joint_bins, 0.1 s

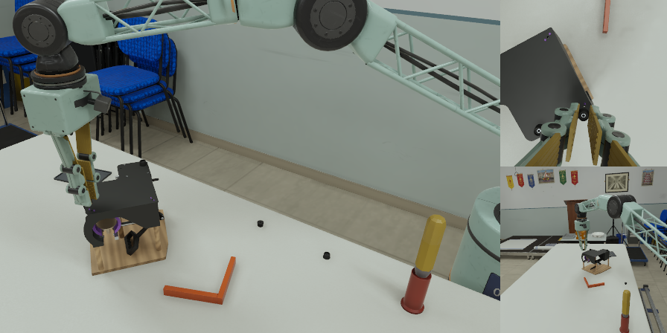R joints 52 58 41 0 81 19, 669 -828 975, -1 0 -100, 95 32 -1, 15. Torso joints 6. Base. Camera 1094 -139 1461, -73 -48 -49, -55 83 2

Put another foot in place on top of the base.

128 127 133 128 124 128 13 128 128 128 128
